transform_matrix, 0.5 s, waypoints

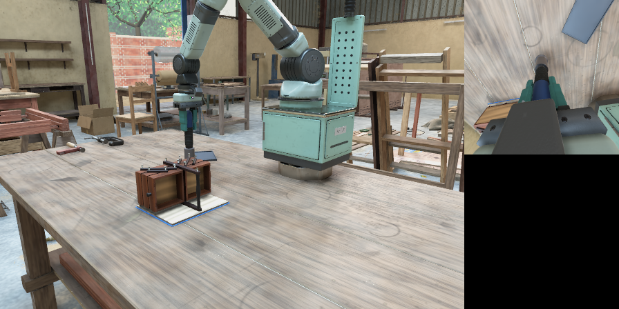R 281 -322 168, 1 0 -100, -100 3 -1, 31. Camera 1030 668 389, -68 -69 -26, -71 70 -1
matrix: -0.026 -1.000 0.007 0.281 -1.000 0.026 0.002 -0.322 -0.002 -0.007 -1.000 0.168; gripper: 0.031

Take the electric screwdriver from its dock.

matrix: -0.017 -1.000 0.003 0.282 -1.000 0.017 0.003 -0.320 -0.003 -0.003 -1.000 0.217; gripper: 0.000
